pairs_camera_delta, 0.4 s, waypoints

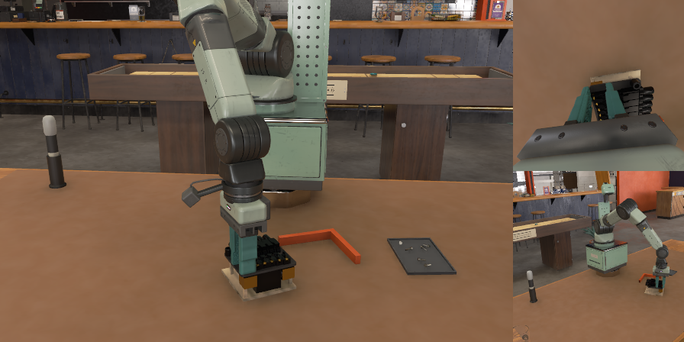R -23 160 882, 0 95 32, -41 -29 87, 28. Camera 502, 0 -95 -32

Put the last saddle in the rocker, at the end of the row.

position x=+0 y=+1 z=+0 grip=+15
